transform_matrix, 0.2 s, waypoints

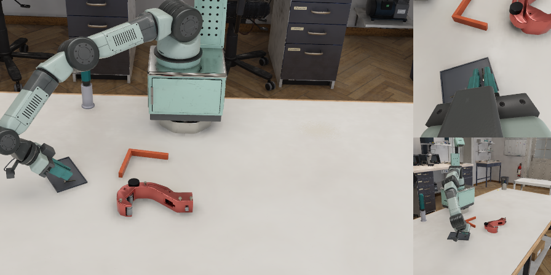R 381 -359 42, -29 65 -70, 91 40 0, 13. Camera 1730 -38 1091, -83 6 -56, 4 100 5
matrix: -0.286 0.914 -0.286 0.381 0.641 0.405 0.652 -0.359 0.712 0.003 -0.702 0.042; gripper: 0.013

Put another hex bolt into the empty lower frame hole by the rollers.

matrix: -0.286 0.914 -0.286 0.381 0.641 0.405 0.652 -0.359 0.712 0.003 -0.702 0.041
